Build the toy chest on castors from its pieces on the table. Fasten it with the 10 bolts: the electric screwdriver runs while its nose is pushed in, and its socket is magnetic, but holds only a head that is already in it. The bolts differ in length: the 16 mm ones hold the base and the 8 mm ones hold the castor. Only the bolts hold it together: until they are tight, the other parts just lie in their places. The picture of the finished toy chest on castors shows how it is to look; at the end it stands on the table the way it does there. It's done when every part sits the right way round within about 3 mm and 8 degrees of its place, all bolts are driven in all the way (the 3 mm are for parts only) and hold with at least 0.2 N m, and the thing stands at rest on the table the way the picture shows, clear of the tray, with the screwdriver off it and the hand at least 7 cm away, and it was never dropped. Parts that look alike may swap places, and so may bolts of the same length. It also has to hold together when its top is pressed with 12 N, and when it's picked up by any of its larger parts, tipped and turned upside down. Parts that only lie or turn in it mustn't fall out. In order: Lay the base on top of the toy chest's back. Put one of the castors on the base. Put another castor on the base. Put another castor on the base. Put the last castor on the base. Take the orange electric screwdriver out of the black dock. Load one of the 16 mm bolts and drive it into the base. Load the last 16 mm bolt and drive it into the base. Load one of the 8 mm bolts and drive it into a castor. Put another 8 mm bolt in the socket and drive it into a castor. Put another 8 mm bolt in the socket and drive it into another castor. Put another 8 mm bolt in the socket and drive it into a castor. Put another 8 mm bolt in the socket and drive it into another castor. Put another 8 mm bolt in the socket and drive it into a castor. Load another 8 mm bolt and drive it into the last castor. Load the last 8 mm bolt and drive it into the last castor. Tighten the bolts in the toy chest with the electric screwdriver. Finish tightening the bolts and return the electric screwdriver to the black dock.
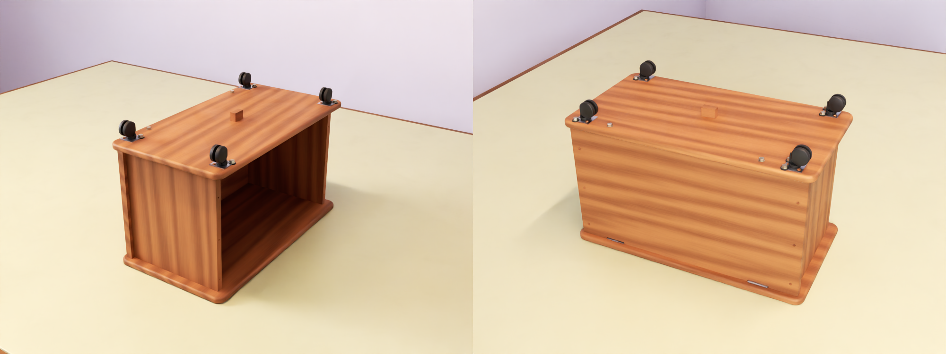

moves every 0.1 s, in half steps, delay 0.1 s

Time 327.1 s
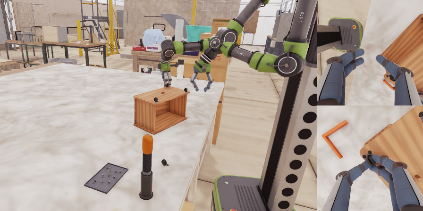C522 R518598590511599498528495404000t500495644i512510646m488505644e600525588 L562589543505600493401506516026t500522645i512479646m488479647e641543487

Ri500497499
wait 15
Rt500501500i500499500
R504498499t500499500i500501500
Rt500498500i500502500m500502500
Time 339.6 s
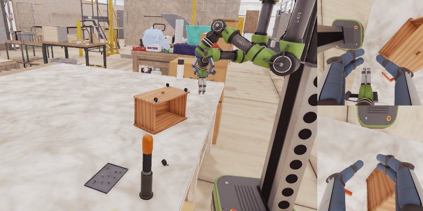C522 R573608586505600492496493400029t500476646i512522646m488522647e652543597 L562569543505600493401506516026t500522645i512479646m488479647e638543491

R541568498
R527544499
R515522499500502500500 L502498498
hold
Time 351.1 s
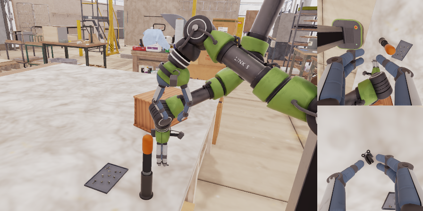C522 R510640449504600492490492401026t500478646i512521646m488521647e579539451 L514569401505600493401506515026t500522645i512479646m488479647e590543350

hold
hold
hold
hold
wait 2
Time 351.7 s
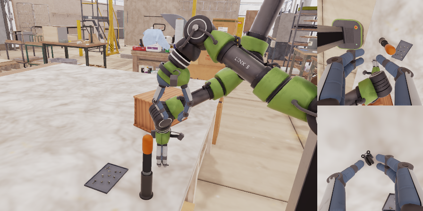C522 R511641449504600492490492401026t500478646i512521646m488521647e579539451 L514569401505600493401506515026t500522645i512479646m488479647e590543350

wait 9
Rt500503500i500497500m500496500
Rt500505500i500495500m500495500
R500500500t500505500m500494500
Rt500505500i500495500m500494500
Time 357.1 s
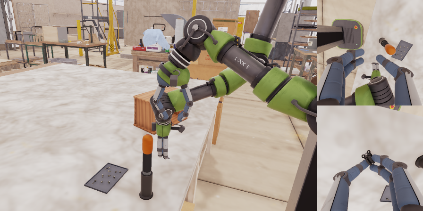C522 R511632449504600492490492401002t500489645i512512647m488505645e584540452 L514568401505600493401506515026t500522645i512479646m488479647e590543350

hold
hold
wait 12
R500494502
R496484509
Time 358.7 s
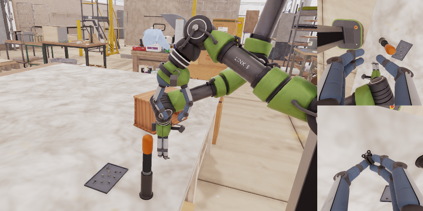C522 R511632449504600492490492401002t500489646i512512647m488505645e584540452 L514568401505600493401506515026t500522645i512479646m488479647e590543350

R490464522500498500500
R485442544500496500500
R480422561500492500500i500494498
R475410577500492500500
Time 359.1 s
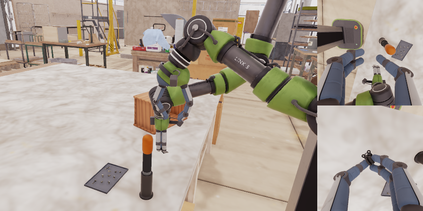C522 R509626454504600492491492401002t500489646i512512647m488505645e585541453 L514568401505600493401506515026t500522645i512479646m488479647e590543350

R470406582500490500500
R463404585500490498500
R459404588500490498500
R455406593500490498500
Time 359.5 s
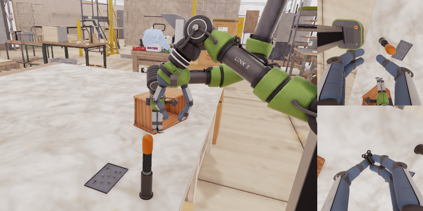C522 R503610468505599491497491400002t500489646i512512647m488505645e586541456 L514568401505600493401506515026t500522645i512479646m488479647e590543350

R455412597500490500500
R456418601500488500500
R453422603500488500500
R454426609500488500500
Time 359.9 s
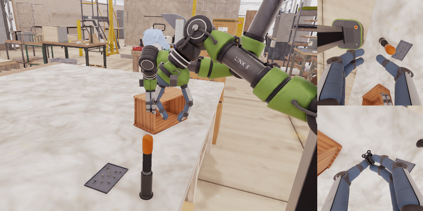C522 R496595484506599491503491400002t500489646i512512647m488505645e580539460 L514568401505600493401506515026t500522645i512479646m488479647e590543350

R452432613500488500500
R453442617500488498500
R452452619500486498500
R452460621500486500500
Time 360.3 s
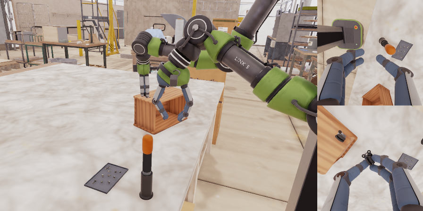C522 R487584504508599491510490401002t500489646i512512647m488505645e569535467 L514568401505600493401506515026t500522645i512479646m488479647e590543350

R450470623500486500500
R450482623500486500500
R450496623500486500500
R450512621500486500500
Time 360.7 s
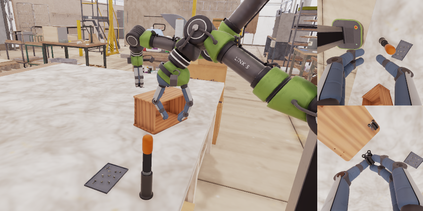C522 R479580525510599490518489402002t500489646i512512647m488505645e558527477 L514568401505600493401506515026t500522645i512479646m488479647e590543350

R457526606500488500500
R470538570
R485540534502496502500
R495534507
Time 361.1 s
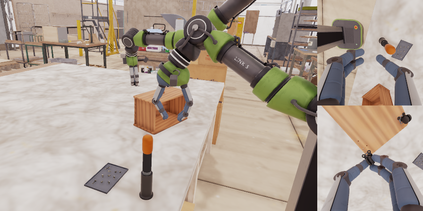C522 R472585542511599490524488404002t500489646i512512647m488505645e546515489 L514569402505600493401506515026t500522645i512479646m488479647e590543349

R499522496
hold
hold
hold
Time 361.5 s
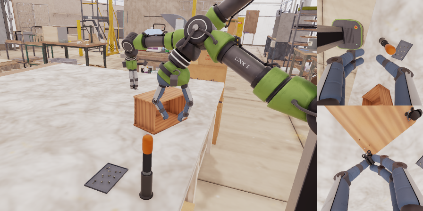C522 R471589543510599491525489404002t500489646i512512647m488505645e544513490 L514568401505600493401506515026t500522645i512479646m488479647e590543349

hold
hold
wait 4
R502498498
hold
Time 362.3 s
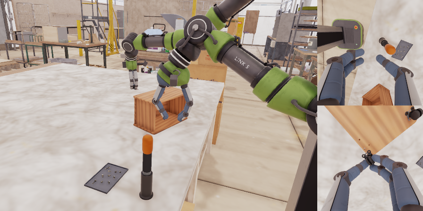C522 R471589543510599491525489404002t500489646i512512647m488505645e545513490 L514568401505600493401506515026t500522645i512479646m488479647e590543349

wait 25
R503498496
R511512494504498501500
R520526492507496503500
R522534490
R516530491506496503500
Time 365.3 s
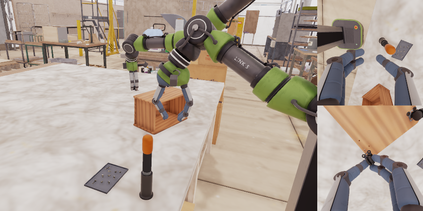C522 R472591542510599493526491404002t500489646i512512647m488505645e546515489 L514569401505600493401506515026t500522645i512479646m488479647e590543349

R507518493
hold
R500500498500500500500
R500498498
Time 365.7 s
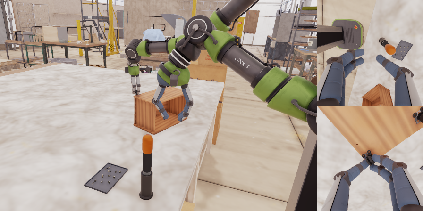C522 R474596541509600495528493404002t500489646i512512647m488505645e548518487 L514568401505600493401506515026t500522645i512479646m488479647e590543350

hold
hold
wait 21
R504500499502500502500
R506506501501500504500
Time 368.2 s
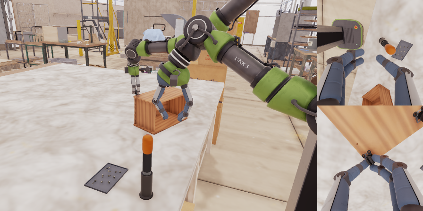C522 R474596541509599495527493404002t500489646i512512647m488505645e548517487 L514568401505600493401506515026t500522645i512479646m488479647e590543350

R506508501
R504508501
R502506498
hold
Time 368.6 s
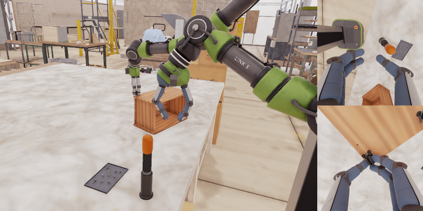C522 R474597542507600495528494404002t500490646i512512647m488505645e549518487 L514568401505600493401506515026t500522645i512479646m488479647e590543350

Rt500504498i500495498
R503500496m500499500
hold
hold
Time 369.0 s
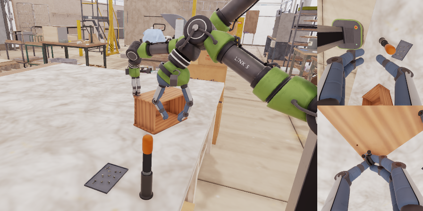C522 R474598542507600495528494404000t500493644i512509646m488505645e549518487 L514568401505600493401506515026t500522645i512479646m488479647e590543350

hold
R502500498
hold
hold
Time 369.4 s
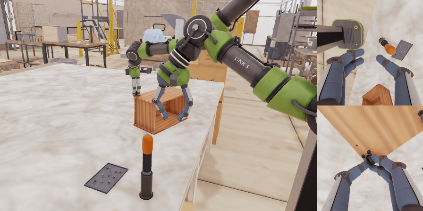C522 R474598542507600495528494404000t500493644i512509646m488504645e549518487 L514568401505600493401506515026t500522645i512479646m488479647e590543350

hold
hold
hold
hold
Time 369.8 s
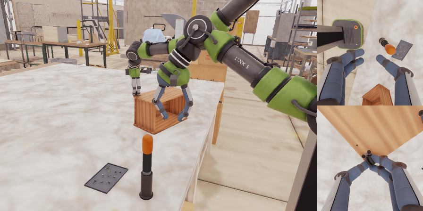C522 R474598542507600495528494404000t500493644i512509646m488504645e549518487 L514568401505600493401506515026t500522645i512479646m488479647e590543350

hold
hold
hold
hold
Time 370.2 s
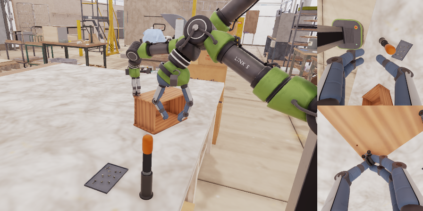C522 R474598542507600495528494404000t500493644i512509646m488504645e549518487 L514568401505600493401506515026t500522645i512479646m488479647e590543350

Ri500496499
hold
hold
hold
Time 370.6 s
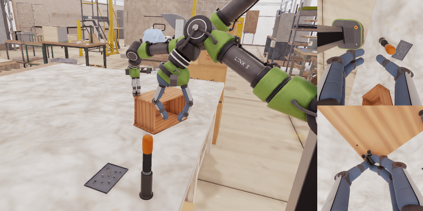C522 R474598542507600495528494404000t500493644i512509646m488504645e549518487 L514568401505600493401506515026t500522645i512479646m488479647e590543350

hold
hold
hold
hold
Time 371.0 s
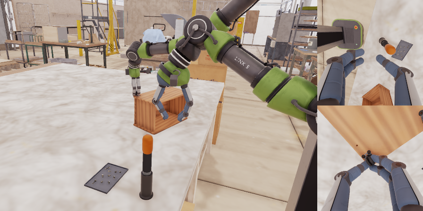C522 R474598542507600495528494404000t500493644i512509646m488504645e549518487 L514568401505600493401506515026t500522645i512479646m488479647e590543350

hold
hold
hold
hold
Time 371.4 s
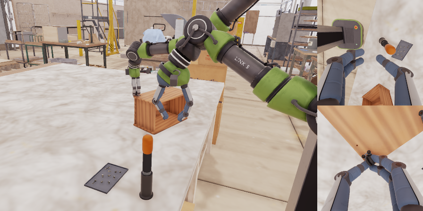C522 R474598542507600495528494404000t500493644i512509646m488504645e549518488 L514568401505600493401506515026t500522645i512479646m488479647e590543350

hold
hold
hold
hold
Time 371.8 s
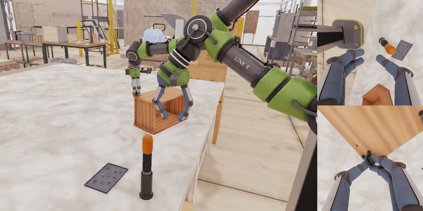C522 R474598542507600495528494404000t500493644i512509646m488504645e549518487 L514568401505600493401506515026t500522645i512479646m488479647e590543350

hold
hold
Rm500501501
Rt500501500i500499499
Rt500499500i500501500m500502500
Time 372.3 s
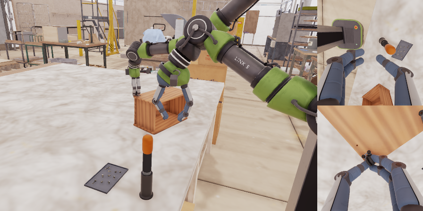C522 R474598542507600495528494404000t500493644i512509646m488505645e549518487 L514568401505600493401506515026t500522645i512479646m488479647e590543350

Rt500496500i500503500m500504500
Rt500493501i500505500m500507500
Rt500491501i500507500m500508501
Rt500491502i500505501m500507501
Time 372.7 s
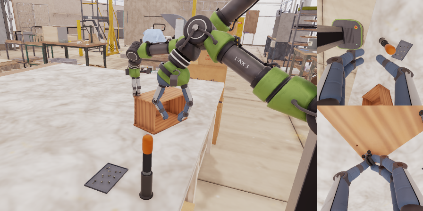C522 R474598542507600495528494404003t500490644i512512646m488509645e549518487 L514568401505600493401506515026t500522645i512479646m488479647e590543350

Ri500502501
Rt500494501i500501500m500503500
Rt500496500i500504500m500507501
hold
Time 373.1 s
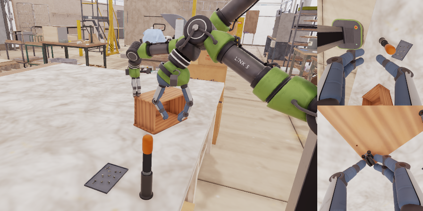C522 R474598542507600495528494404017t500481645i512517647m488515646e549518487 L514568401505600493401506515026t500522645i512479646m488479647e590543350

Rm500504500
Rm500501500
R503492496
R503484496t500499500i500501500m500501500
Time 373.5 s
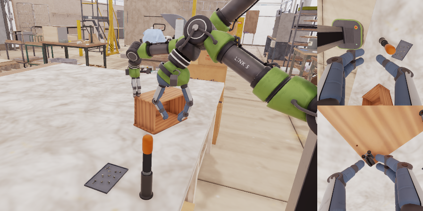C522 R474598542507600495528494404024t500479645i512520647m488520646e549518488 L514568401505600493401506515026t500522645i512479646m488479647e590543350

R503472496
R503462496
R503456496
R503458496
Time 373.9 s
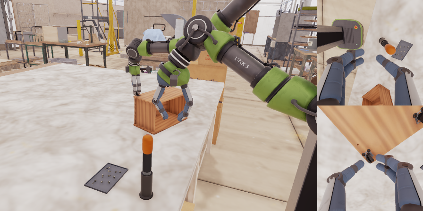C522 R474594542507600496528494404026t500478645i512521647m488521647e550519487 L514568401505600493401506515026t500522645i512479646m488479647e590543350

R503468496
R502480498
hold
R502496498
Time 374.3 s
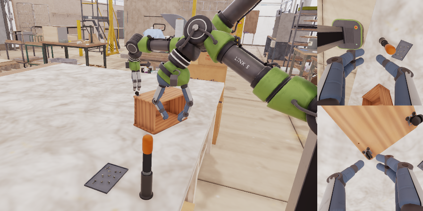C522 R475589542507600495528494404026t500478645i512521647m488521647e551520486 L514568401505600493401506515026t500522645i512479646m488479647e590543350

hold
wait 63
L503498496
R502490498 L503496486500496500500
R503482494t500499500i500501500m500501500 L501494472502492500500
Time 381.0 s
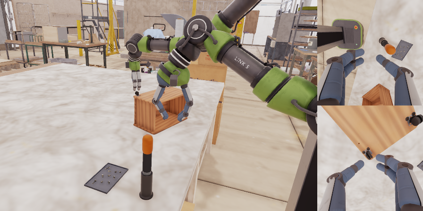C522 R475589542507600495528494404026t500478645i512521647m488521647e551520486 L514568401505600493401506515026t500522645i512479646m488479647e590543350

R507472475500496500500 L499492445504482503500
R514468448500490502500t500497500i500503500m500503500 L498488418503474505500
R521474412500482502500 L498484396503466505500
R524482385502478502500t500496500i500504500m500504500 L499482382503460505500
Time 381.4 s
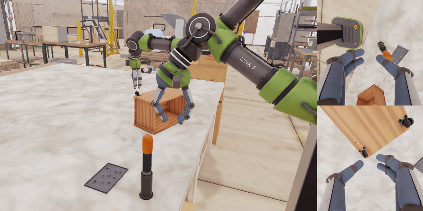C522 R475585537506600496531494405030t500476645i512523647m488523647e553523484 L513567392504600495400504504026t500522645i512479646m488479647e593543347

R530486367502474502500 L498482375503458505500
R531486361500474502500t500496500i500504500m500504500 L498482373503456505500
R531486361500472502500 L496480373503456505500
R527486363500472502500t500496500i500504500m500504500 L494478373503456507500
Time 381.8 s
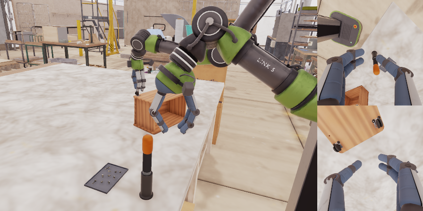C522 R480583515505600498544495411038t500472645i512527647m488527647e564532472 L512564371503600499402502479026t500522645i512479646m488479647e600542344

R527486363500472502500 L492478382503460507500
R527486361498472502500t500496500i500504500m500504500 L494482395501464504500
R529488361498474502500 L497488422502474502500
R529490361498474502500t500497500i500504500m500504500 L499494445500482502500
